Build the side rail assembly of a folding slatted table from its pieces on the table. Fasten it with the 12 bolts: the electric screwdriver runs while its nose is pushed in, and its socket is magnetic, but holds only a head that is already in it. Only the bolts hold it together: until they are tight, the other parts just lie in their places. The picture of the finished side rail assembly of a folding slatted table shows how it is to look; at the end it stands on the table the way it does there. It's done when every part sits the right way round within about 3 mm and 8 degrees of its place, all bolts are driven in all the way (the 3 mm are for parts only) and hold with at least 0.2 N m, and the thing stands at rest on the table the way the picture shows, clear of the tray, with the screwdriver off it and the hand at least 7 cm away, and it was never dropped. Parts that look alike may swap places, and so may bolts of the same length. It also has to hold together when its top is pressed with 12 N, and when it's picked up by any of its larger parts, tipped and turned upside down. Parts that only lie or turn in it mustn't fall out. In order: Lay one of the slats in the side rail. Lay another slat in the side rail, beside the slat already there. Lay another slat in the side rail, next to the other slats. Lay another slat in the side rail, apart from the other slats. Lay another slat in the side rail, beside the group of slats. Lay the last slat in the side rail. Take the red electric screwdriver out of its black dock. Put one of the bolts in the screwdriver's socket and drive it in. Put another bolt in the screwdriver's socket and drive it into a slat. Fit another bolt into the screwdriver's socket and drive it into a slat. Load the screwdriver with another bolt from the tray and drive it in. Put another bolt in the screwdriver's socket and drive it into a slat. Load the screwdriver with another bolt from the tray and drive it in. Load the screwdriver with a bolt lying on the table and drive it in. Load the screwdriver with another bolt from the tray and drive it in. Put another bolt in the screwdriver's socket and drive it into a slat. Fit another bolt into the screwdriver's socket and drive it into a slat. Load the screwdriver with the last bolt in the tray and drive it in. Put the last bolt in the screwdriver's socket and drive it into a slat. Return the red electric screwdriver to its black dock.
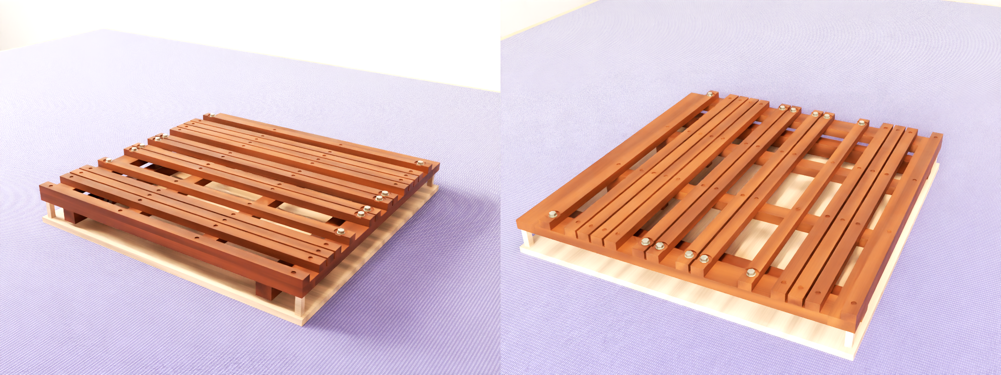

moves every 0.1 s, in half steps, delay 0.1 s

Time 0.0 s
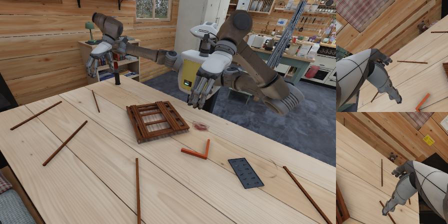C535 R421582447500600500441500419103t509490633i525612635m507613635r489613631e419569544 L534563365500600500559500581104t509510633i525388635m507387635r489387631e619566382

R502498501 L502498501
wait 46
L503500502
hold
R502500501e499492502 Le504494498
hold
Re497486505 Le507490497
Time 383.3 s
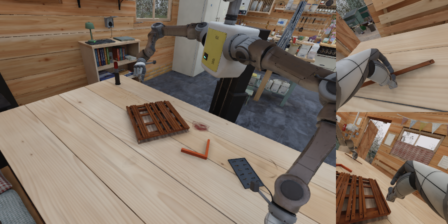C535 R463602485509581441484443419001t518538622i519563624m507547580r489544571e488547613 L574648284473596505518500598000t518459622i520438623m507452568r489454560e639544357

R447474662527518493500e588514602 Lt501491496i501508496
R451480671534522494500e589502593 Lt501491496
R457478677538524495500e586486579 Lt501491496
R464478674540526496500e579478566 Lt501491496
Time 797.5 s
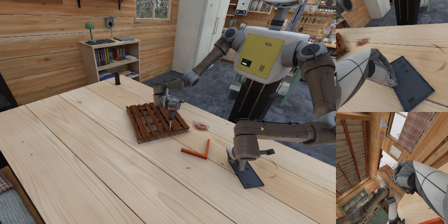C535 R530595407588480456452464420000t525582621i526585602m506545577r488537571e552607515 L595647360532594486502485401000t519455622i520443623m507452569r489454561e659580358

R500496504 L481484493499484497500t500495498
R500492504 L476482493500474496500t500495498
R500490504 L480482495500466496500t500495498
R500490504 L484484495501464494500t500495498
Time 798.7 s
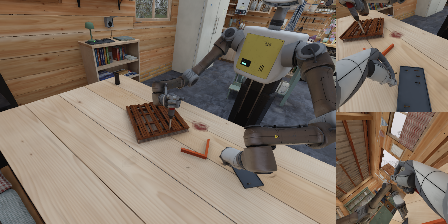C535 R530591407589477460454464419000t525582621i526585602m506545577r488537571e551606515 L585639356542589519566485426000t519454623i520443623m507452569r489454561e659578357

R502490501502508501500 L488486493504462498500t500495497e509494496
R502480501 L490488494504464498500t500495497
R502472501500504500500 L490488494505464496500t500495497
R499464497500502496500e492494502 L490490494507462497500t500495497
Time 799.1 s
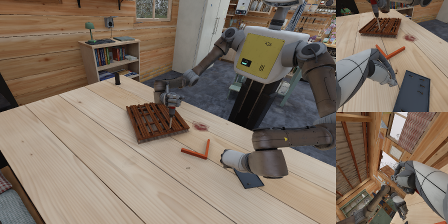C535 R530588407587478456451465420000t525582621i526585602m506545577r488537571e551607517 L582637354537587533583485446000t519455622i520443623m507452569r489454561e662578356

R497458493500502488500 L489486496505462499500t500494497
R490462485500504481500 L490486497504462500500t500494498
R486472477501506475500 L490486497504462500500t500494498
R482482471502508473500 L491488495505462499500t500494497
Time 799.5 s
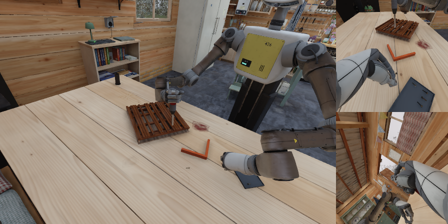C535 R527581403582467454445472422000t525582621i526585602m506545577r488537571e551607516 L579634353527585545595485471000t519454623i520443623m507452569r489454561e669578356

R482490468503508472500 L491488495507464500500t500495497
R482496468503506472500 L490488497506464501500t500495497
R483498466500506472500e508494467 L492488498506462501500t500495497
R483498466500508472500 L492486498506462501500t500494497
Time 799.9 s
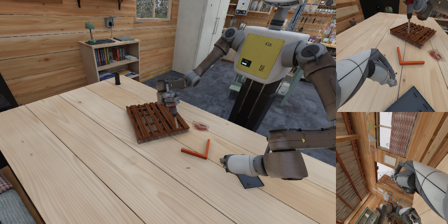C535 R522579395571451450437486424000t525582621i526585602m506545577r488537571e554607511 L577632352513582555599486497000t519455622i520443623m507452569r489454561e676579356

R483500466503508472500 L490486497506462501500t500494497
R480500467503506472500 L492488498506462501500t500494497
R480500467503506472500 L492488498506462501500t500494497e527500502
R482498468503508472500 L491488499505464503500t500494497
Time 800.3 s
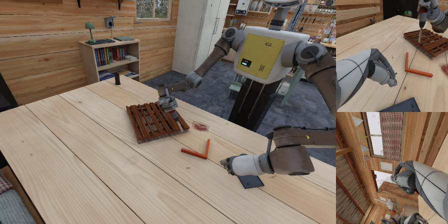C535 R517579387558439446432501427000t525582621i526585602m506545577r488537571e556606504 L574630351497580560596486524000t519455622i520443623m507452569r489454561e683580356

R483498466503508472500 L491488499505462503500t500494497
R483498466503508472500 L491488499505462503500t500494497
R481496465503506472500 L492488498505462503500t500494497
R481498465503506472500 L491488499504462505500t500494497
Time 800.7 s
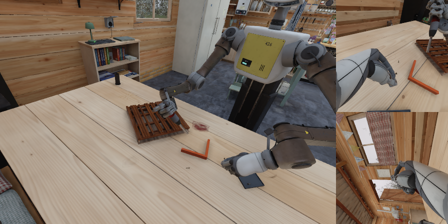C535 R513579379541429443430516430000t525582621i526585602m506545577r488537571e559604498 L571628350479577560586486549000t519455622i520443623m507452569r489454561e689581357

R484498465501508471500 L491486499504462505500t500494497
R487498467502508469500 L492486502504462505500t500494497
R491500464504506470500 L492486502504464505500t500494497
R503506467502506473500e509488473 L492488502503464507500t500494497
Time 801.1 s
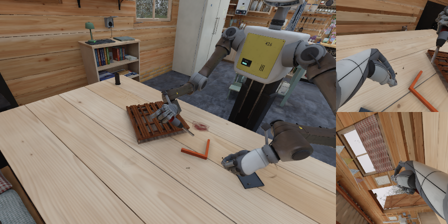C535 R509580371523423440433532433000t525582621i526585602m506545577r488537571e561602492 L568625349461574554570487570000t519455622i520443623m507452569r489454561e693587361

R517512471503506476500 L490490501503462507500t500494497
R530516481503504483500e518506490 L489490503503462507500t500495497
R537514492502502489500e515510498 L487486502503462507500t500495497
R532512501 L487486502502470504500t499495497
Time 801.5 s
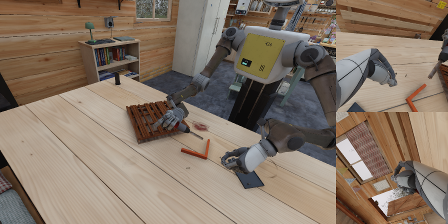C535 R512583366512422439435541436000t525582621i526585602m506545577r488537571e564602490 L566623348446571544552487584000t519455622i520443623m507452569r489454561e694595366

R522506502e505504499 L487488502501480503500t499495498
R513504501 L488492500501488503500t499495499i501504498
R508502502e495494497 L492494502500492500500t500496499
R508500502 L495494501500496500500t500496499i501505497
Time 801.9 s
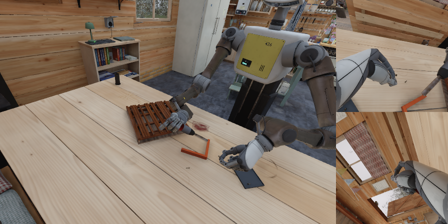C535 R517585366511422438435541436000t525582621i526585602m506545577r488537571e566605491 L563621347438570537540487591000t519453621i520443624m507452569r489454561e689602371

L496494502t500496499
Re492492498 L499494502t500496499
R502496504 Lt500496499
hold
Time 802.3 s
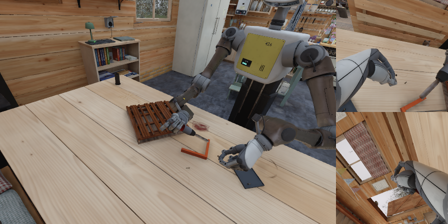C535 R517586366511422438435541436000t525582621i526585602m506545577r488537571e565604491 L562620347438570536539487591000t519453622i520442624m507452569r489454561e689602371

Li501506497
hold
hold
hold
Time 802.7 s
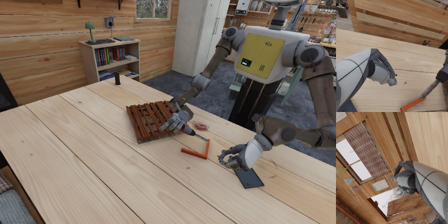C535 R517586366511422438435541436000t525582621i526585602m506545577r488537571e565604491 L562620347438570536539487591000t519453622i520443624m507452569r489454561e689602371

R501496503499500497500 Lt500496498
hold
hold
hold
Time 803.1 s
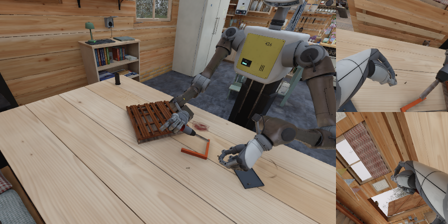C535 R517586366510422439436542436000t525582621i526585602m506545577r488537571e566604491 L562620347438570536539487591000t519453622i520443624m507452569r489454561e689602371

hold
hold
hold
hold
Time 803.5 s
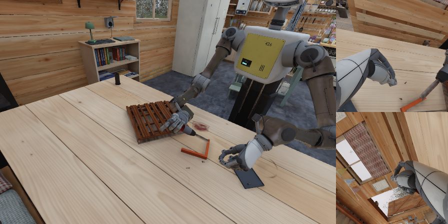C535 R517586366510422439436542436000t525582621i526585602m506545577r488537571e566604491 L562620347438570536539487591000t519453622i520444623m507452569r489454561e689602371

hold
hold
hold
hold
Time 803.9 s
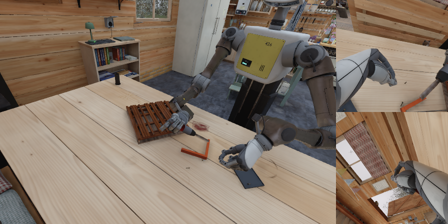C535 R517586366510422439436542436000t525582621i526585602m506545577r488537571e566604491 L562620347438570536539487591000t519453622i520444623m507452569r489454561e689602371

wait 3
L499498509
L501500517
L501502529
L502504536
L500506542
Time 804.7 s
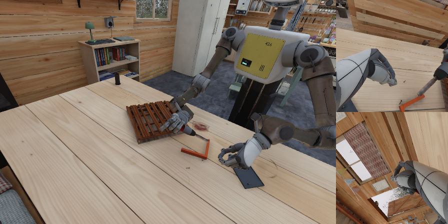C535 R517586366510422439436542436000t525582621i526585602m506545577r488537571e566604491 L562621351438570536539487591000t519453622i520444623m507452569r489454561e689604374

L499506548
L498506550
L498506550
L499506548499500502500
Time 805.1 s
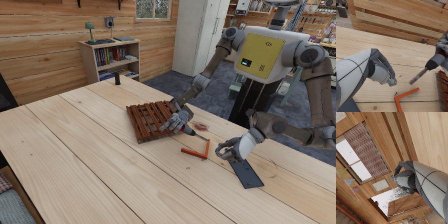C535 R517586366510422439436542436000t525582621i526585602m506545577r488537571e566604491 L562622359438570536539487591000t519453622i520444623m507452569r489454561e688608377

L499504544
L498502538
L498500531e494506506
L499500521
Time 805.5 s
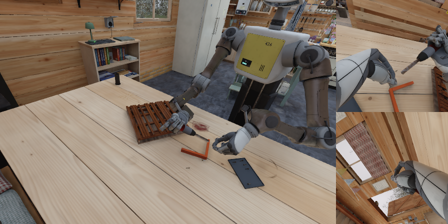C535 R517586366510422439436542436000t525582621i526585602m506545577r488537571e566604491 L561624368437569536539488591000t519453622i520444623m507452569r489454561e688612382

hold
hold
L501498503
hold
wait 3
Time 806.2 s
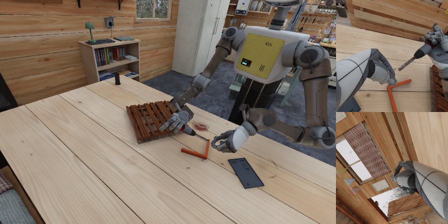C535 R517586366510422439436542436000t525582621i526585602m506545577r488537571e566604491 L561624370438569536539488591000t519453622i520444623m507452569r489454561e688613382

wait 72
R501494503
R485486505 L512504503
R467478508502500501500 L525510501t500497499i500503498
R452468522501500510500 L532512501497506498500t500496499i500504498m500500501
R449462539500498519500e463480515 L532512501491514495500
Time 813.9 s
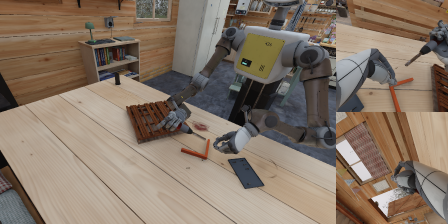C535 R513583367512422438435541436000t525582621i526585602m506545577r488537571e563603491 L564626370438570536539488591000t519453622i520444623m507452569r489454561e690613383

R460466560500498528500 L531512500487520490500i501505498
R476472574500498535500e477514549 L529508499486522489500
R493476582501498538500 L528504500484524488500t500498499i501503498m500500502r500501502
R501478584500496539500 L528504500483524490500t500500499i500501499m500501505r500501506
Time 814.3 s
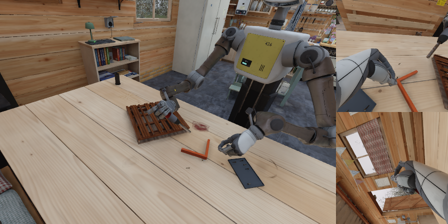C535 R506577381532428439428523435000t525582621i526585602m506545577r488537571e555604503 L572629369450578537553494584000t519453622i520444624m507452570r489455562e699605376

R504480584501496540500 L528506500483524490500t499506500i499496500m499501509r500503508
R504482584500496539500 L529508499484524488500t499503500i499499500r500502507
R504480584500496539500 L527506498484526488500t499505500i499497500m500500505r500500504
R505480585500496539500 L527506498484526488500t500503500i500498500
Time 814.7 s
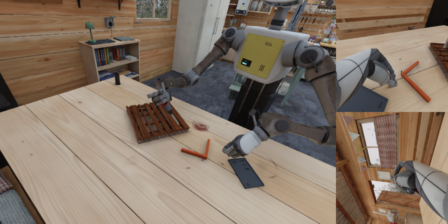C535 R507574398552441439426503433000t525582621i526584602m506545577r488537571e550606517 L578631368463586535568499574000t518457622i519441624m507453578r489457571e703597370

R504478586499496541500 L528506500484524488500m500499502
R504480586499496541500 L529506501484524488500
R504478586499496541500 L527510502484524488500
R503478585499494541500 L522514499483524490500
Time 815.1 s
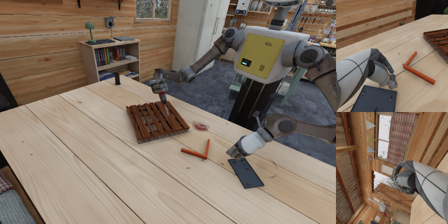C535 R509571416569459440429482432000t525582621i526584602m506545577r488537571e546606531 L584634368477593529580501561000t518459622i519439624m507453580r489456571e706588364

R500476582499494537500 L516520500486522489500
R500478574499496532500 L509524501487520490500
R501482557498498522500 L503522502491512495500
R502488536498498511500 L502516504497504498500
